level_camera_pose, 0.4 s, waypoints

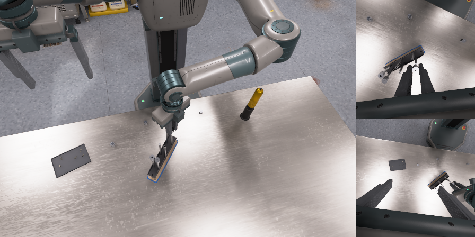R -281 423 358, 0 100 0, 97 0 25, 128. L -4 726 373, 0 100 0, 71 0 70, 18. Camera 922, 2 87 50, 100 -3 0
R430606340500600500597500525128 L499682343500600500571500570018

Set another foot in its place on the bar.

L499684343500600500572499570000
